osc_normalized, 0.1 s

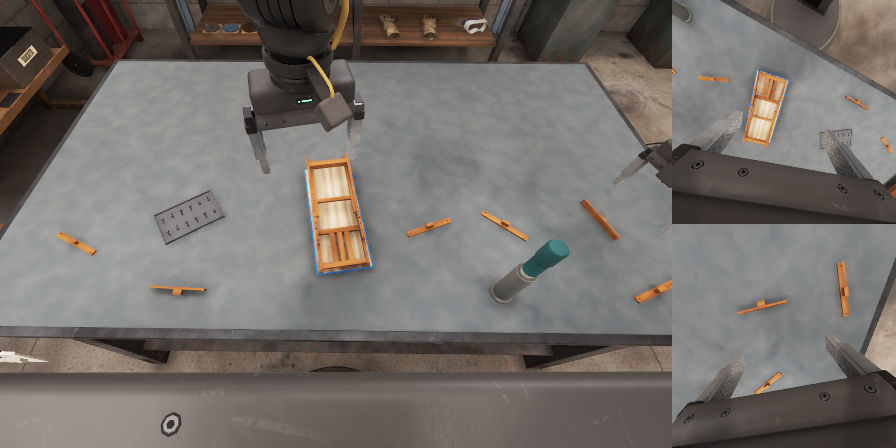R 481 -607 152, 0 0 -100, -96 -29 0, 110. L 430 37 332, 0 0 -100, -20 98 0, 110. Base. Head 0 58. Camera 119 0 651, 53 0 -85, 0 -100 0

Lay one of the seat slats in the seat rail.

[0.002, -0.010, -0.005, 0.000, 0.000, 0.035, -1.00, 0.000, 0.000, 0.000, 0.000, 0.000, 0.000, -1.00, 0.000, 0.000, 0.000, 0.000, 0.000]
